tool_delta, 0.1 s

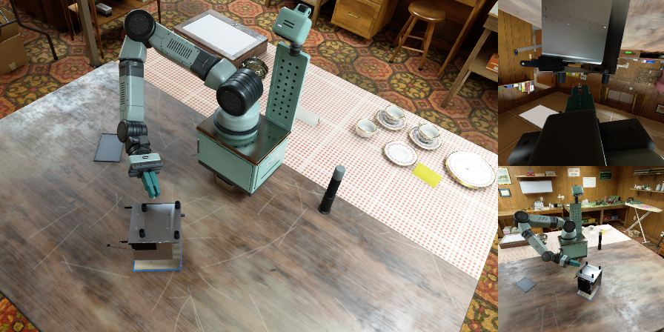R -182 978 739, 42 21 -88, 84 28 47, 6. Camera 1198, 8 75 66, 99 -10 0

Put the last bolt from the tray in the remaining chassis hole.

R482507536494481519494
